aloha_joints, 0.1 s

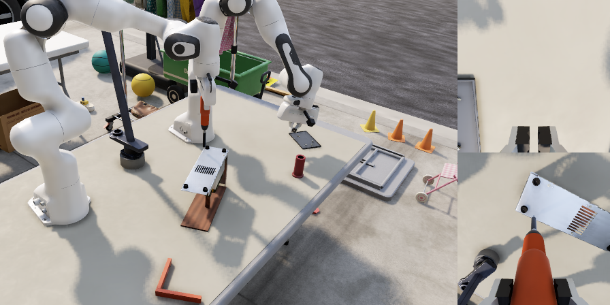R joints 0 -19 53 126 16 66 -4, 330 54 365, 1 1 -100, 74 -67 0, 35. L joints -39 11 9 143 20 41 -76, 440 548 103, -5 -33 -94, -47 -83 31, 7. Camera 1164 -1007 1012, -48 70 -53, 80 59 6
[-0.680, 0.190, 0.154, 2.491, 0.355, 0.713, -1.321, 0.09, -0.005, -0.326, 0.919, 2.192, 0.280, 1.156, -0.064, 0.43]

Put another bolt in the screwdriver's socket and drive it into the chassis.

[-0.665, 0.222, 0.092, 2.488, 0.265, 0.601, -1.175, 0.11, -0.005, -0.326, 0.918, 2.189, 0.280, 1.159, -0.065, 0.00]
